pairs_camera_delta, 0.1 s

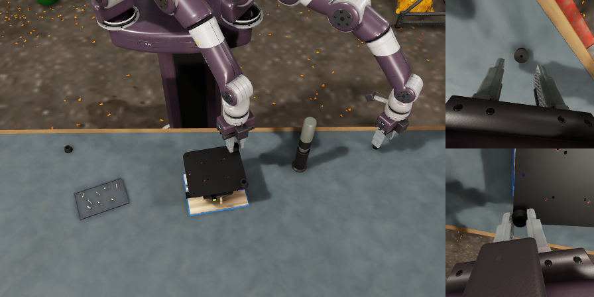R 36 -12 1209, 1 59 80, -90 35 -25, 23. L 505 -32 1316, 0 59 81, 81 -47 34, 46. Base. Camera 1101, -1 -59 -81

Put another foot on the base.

R: position x=-1 y=+0 z=+4 grip=-3 | L: position x=+0 y=+0 z=+0 | base forward=+0 left=+0 turn_left=+0.0
